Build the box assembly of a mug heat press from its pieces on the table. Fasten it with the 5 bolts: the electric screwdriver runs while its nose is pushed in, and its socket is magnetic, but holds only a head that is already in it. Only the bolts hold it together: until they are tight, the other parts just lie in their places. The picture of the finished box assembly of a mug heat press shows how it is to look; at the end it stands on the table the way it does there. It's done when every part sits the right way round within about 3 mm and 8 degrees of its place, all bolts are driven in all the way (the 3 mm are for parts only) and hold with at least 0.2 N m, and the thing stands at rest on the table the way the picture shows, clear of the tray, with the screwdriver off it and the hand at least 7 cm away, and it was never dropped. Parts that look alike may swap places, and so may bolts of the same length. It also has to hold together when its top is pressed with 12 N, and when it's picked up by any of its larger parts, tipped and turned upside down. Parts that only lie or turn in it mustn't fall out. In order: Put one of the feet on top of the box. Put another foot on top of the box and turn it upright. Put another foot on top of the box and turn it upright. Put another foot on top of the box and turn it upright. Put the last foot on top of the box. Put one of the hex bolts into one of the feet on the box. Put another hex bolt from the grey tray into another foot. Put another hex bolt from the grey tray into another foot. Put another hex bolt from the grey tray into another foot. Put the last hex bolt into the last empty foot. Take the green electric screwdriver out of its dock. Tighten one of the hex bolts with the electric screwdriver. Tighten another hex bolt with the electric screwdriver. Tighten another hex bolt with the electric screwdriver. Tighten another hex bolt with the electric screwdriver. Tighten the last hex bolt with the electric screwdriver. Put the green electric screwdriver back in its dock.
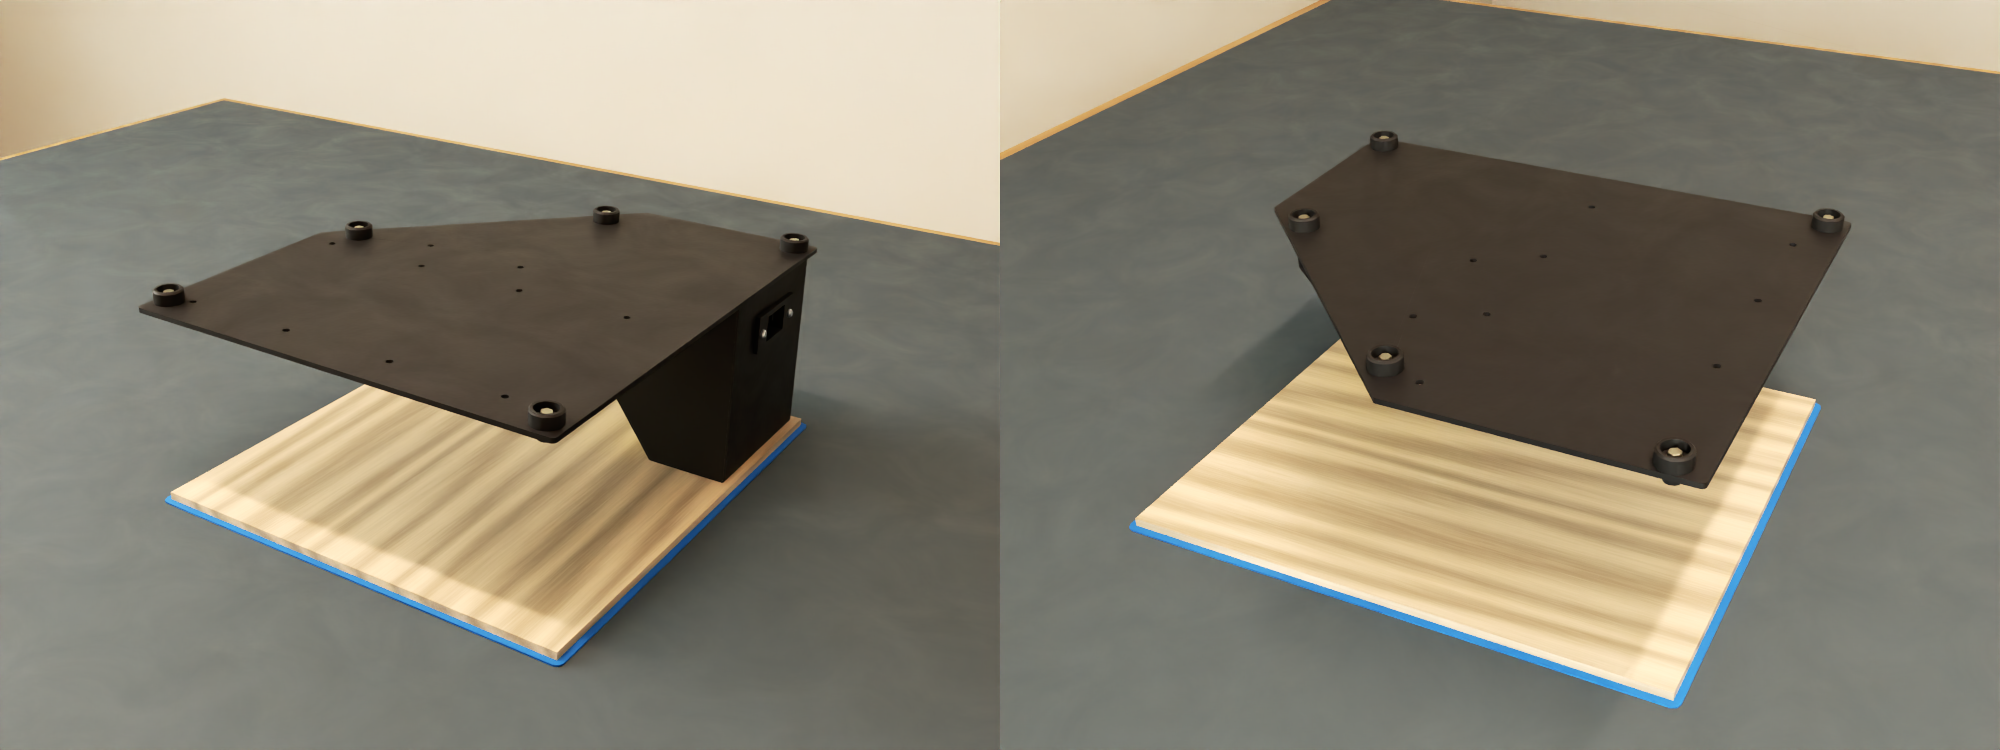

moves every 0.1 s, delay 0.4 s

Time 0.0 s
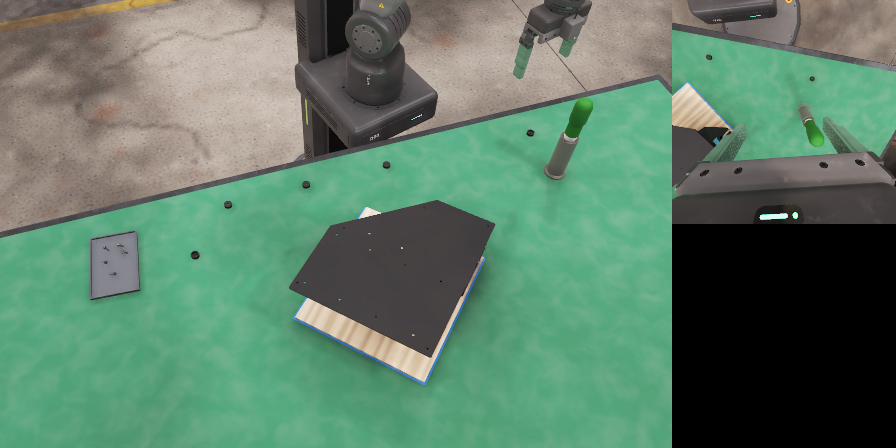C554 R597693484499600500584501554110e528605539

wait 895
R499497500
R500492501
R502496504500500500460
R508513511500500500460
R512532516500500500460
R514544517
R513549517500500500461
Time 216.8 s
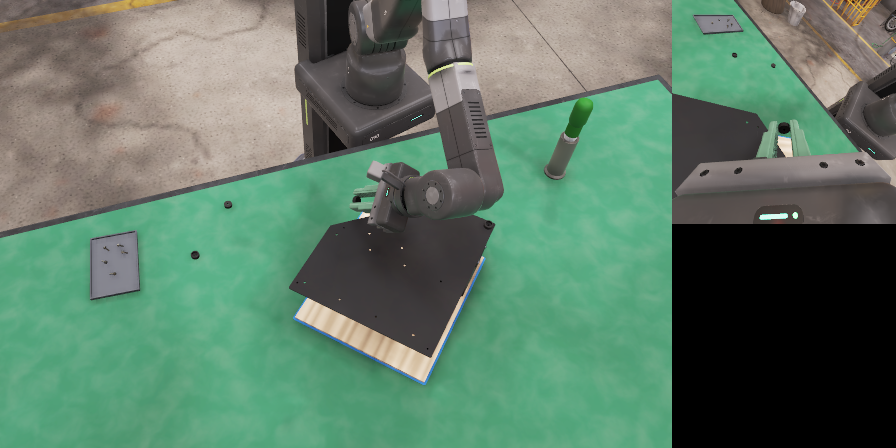C554 R508718419437564544529466590017e539633472

R501521497496498505500
R499515501
R499509501
hold
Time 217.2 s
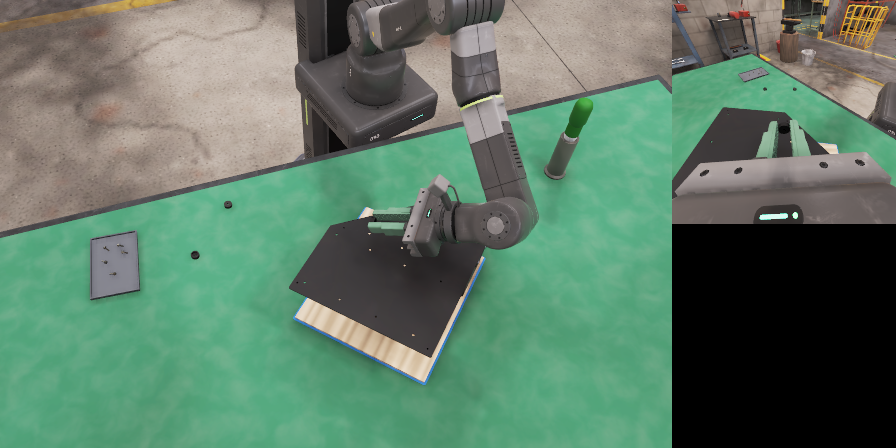C554 R515720406414541530532497595017e550646463

hold
hold
hold
hold
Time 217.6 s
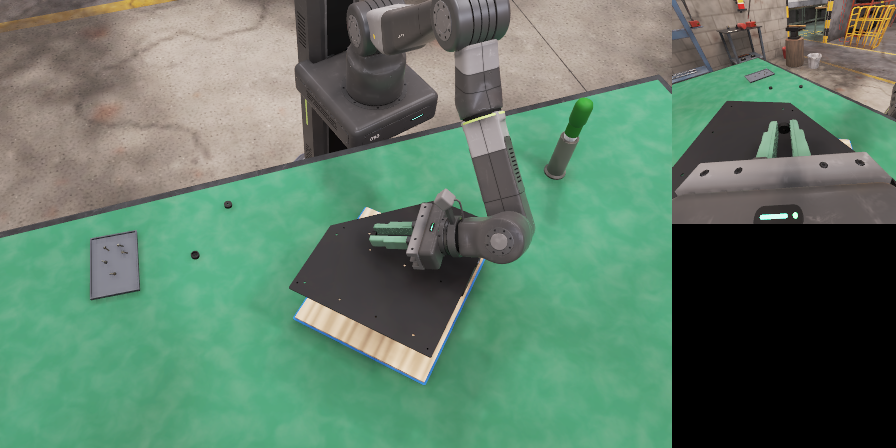C554 R515725406412539528530500595017e551648461

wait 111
R499499502
R495500503
R491500505
R486501507
R484501507
R484501506
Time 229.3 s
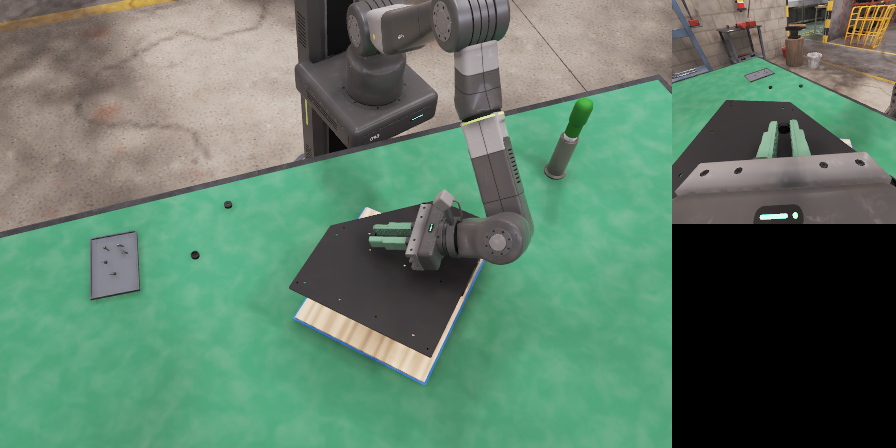C554 R515725406412539528530500595017e551648461

R486501506
R489502506
R491503504
R494504503
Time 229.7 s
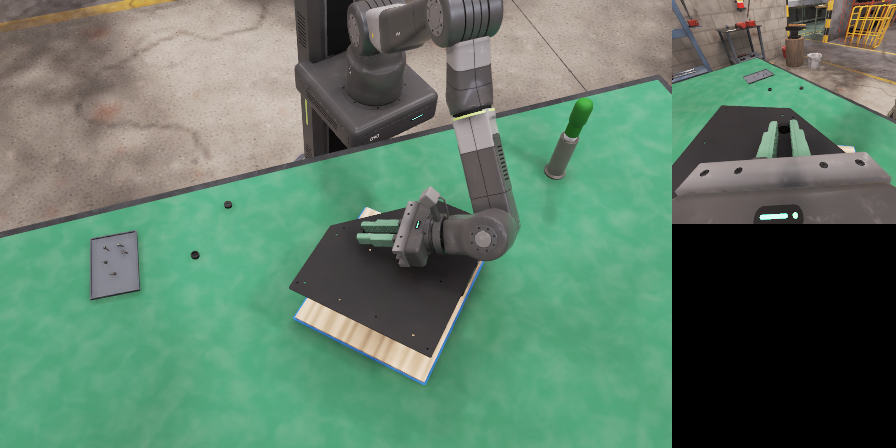C554 R508726408413539528531500595017e547646462

R497504502
R499503501
R500502501
hold
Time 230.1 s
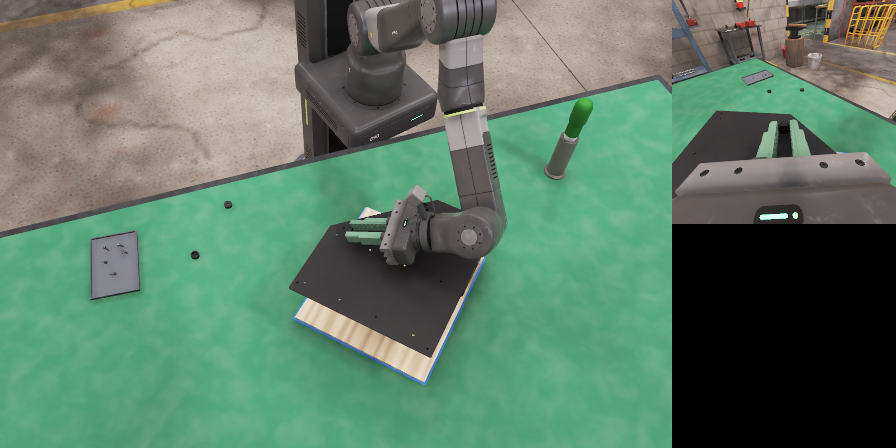C554 R504728410413539528531500595017e546645462

hold
hold
hold
hold
